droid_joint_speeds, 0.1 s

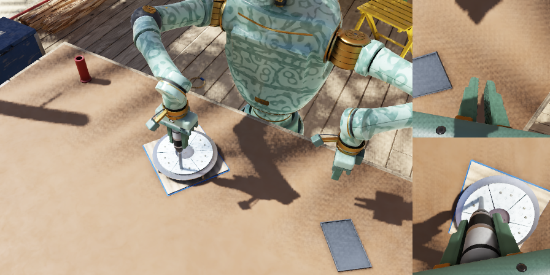R joints 121 18 -105 77 139 -101 86, 593 -87 170, 1 1 -100, 1 -100 -1, 33. L joints 109 76 -93 123 -124 111 -71, 432 350 122, 0 1 -100, -99 -15 0, 10. Torso joints 201. Base. Camera 1157 340 976, -57 -34 -75, -51 86 0

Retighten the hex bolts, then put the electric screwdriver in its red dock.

[0.09, 0.03, 0.01, 0.04, 0.09, -0.07, 0.04, 0.79, 0.00, 0.01, 0.00, 0.02, 0.00, 0.00, 0.01, 0.91, 0.000, 0.000, 0.000, 0.00]
